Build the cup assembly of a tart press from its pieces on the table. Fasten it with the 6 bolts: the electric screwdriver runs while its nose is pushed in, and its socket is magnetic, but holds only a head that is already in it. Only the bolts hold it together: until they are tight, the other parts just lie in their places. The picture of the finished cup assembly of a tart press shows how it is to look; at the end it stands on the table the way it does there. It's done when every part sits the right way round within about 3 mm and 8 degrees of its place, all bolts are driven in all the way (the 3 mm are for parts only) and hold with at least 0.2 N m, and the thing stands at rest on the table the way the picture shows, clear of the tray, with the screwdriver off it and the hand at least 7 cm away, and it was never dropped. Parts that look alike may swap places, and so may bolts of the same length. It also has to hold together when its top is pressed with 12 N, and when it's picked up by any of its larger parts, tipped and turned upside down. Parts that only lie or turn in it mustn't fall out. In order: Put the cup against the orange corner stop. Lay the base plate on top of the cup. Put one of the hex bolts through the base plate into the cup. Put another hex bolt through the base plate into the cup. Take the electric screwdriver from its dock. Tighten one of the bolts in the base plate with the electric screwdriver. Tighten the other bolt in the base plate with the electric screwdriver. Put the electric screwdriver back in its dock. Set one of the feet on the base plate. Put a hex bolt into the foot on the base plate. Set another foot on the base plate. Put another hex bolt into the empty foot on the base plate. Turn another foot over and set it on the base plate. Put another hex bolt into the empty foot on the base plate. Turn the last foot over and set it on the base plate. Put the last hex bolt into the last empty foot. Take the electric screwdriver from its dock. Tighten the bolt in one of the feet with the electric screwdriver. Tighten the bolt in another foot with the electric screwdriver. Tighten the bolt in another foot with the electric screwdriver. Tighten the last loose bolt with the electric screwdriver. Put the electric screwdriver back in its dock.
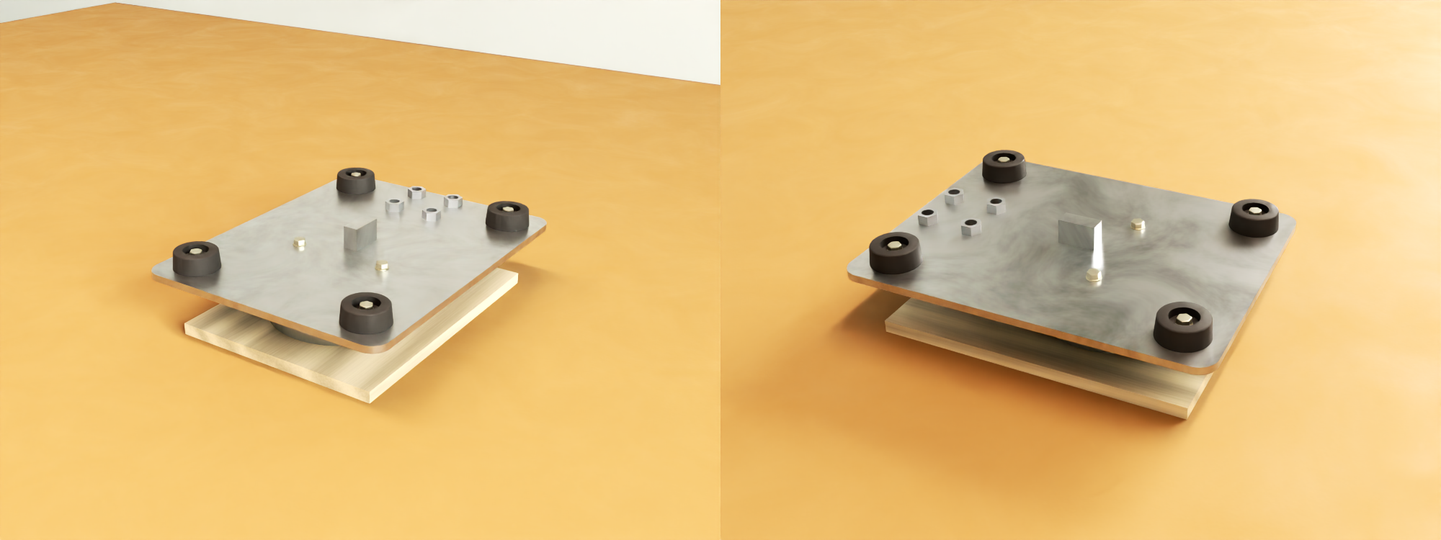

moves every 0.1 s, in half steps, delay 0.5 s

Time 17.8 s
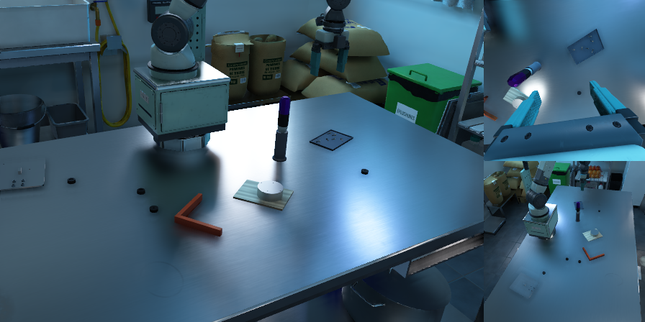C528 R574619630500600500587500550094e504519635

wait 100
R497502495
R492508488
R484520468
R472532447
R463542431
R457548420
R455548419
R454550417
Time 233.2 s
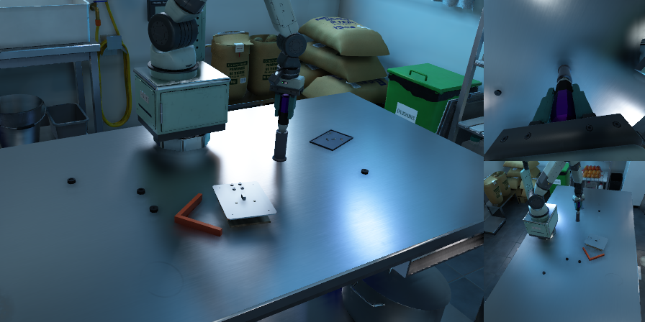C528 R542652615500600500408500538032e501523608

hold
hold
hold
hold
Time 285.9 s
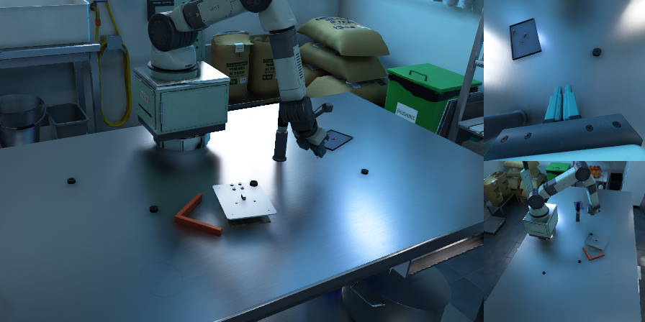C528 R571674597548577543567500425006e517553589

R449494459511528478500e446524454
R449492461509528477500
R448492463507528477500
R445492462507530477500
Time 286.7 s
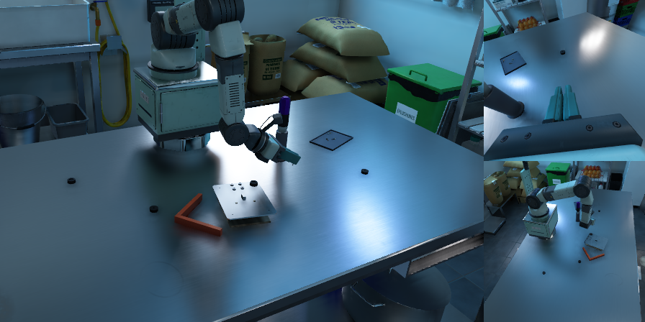C528 R549670578584547526530500404006e490561563

R438492473500532482500
R447494479499528485500
R458496485498522489500
R475502491499514494500
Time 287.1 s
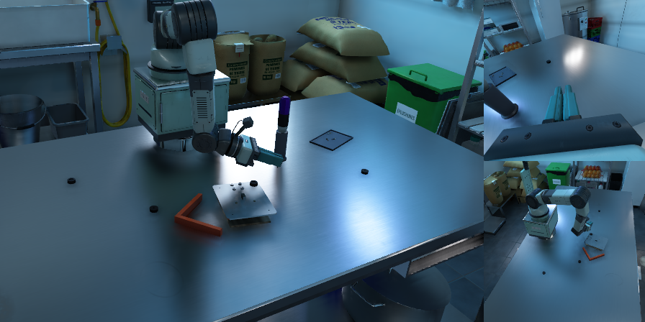C528 R537668570595532506507500400006e475569555

R489510496
R496510499500502498500
R500506500
R500504500
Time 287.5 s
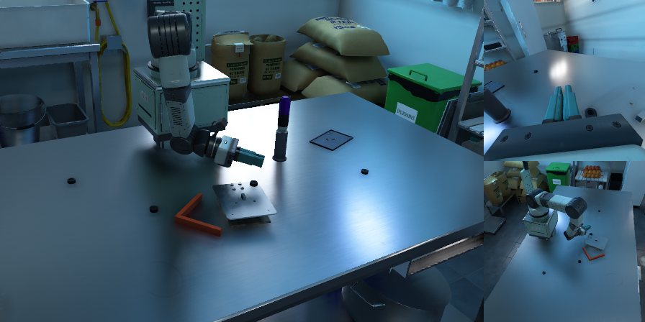C528 R524667565597520485485500401006e461577550

hold
hold
hold
hold
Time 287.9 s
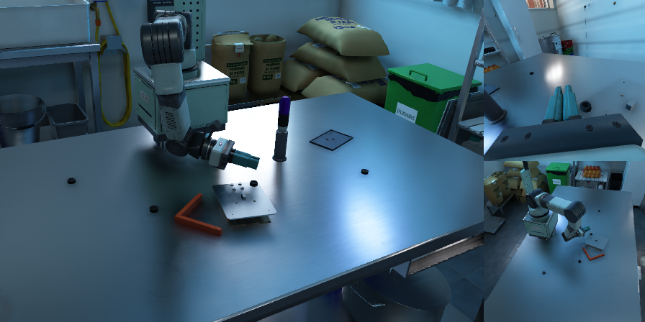C528 R521668564597517480480500402006e457581549

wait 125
R499500494
R499500485
R495504473
R494508460
R493512464
R495514474
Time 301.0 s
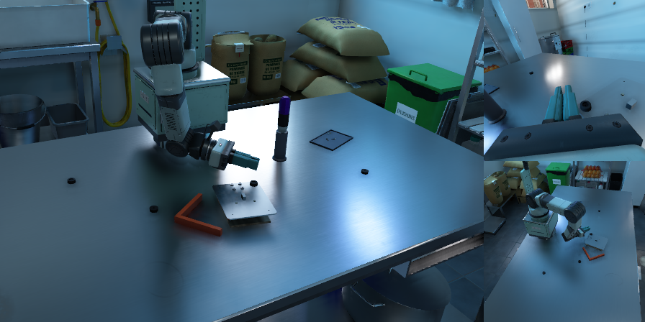C528 R521669564597517480480500402006e457582549

R499512487
R501508496
hold
R500500500
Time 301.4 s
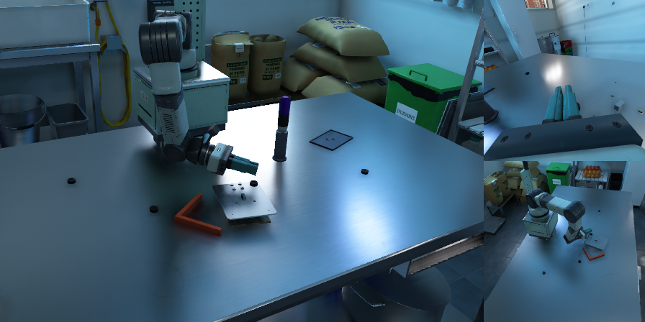C528 R521670557597517481480500402006e456581549

hold
hold
hold
hold
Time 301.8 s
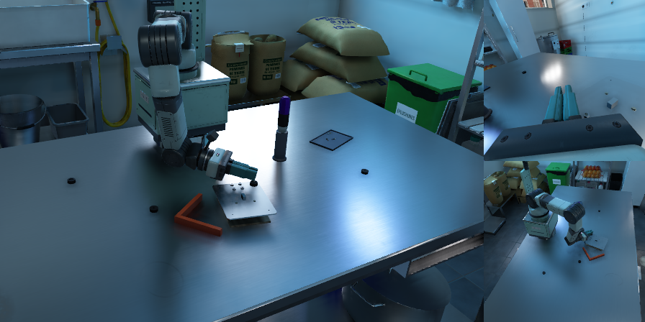C528 R520672555597517480480500402006e456583549

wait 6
R500504502
R498508502
R498508500
R500506500
R500504500
R500504500
R500506500
R500506500
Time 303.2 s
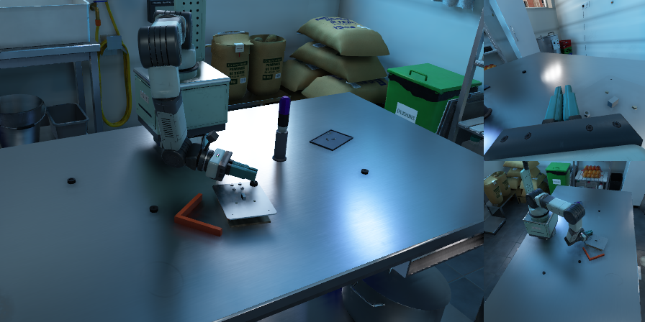C528 R520673555597517480480500402006e456584549

hold
hold
hold
hold
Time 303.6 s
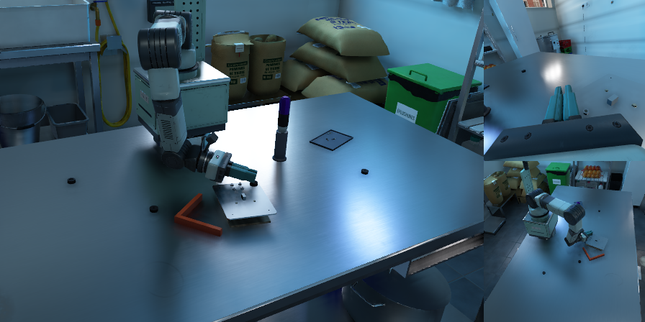C528 R520674555597517480480500402006e456585549

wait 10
R500498500
hold
R500498500500500500514
R500500500500500500512
hold
hold
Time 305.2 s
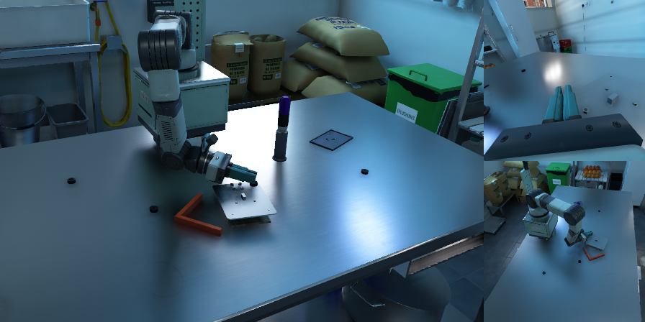C528 R520675555597517480480500402006e456585548

hold
hold
hold
hold
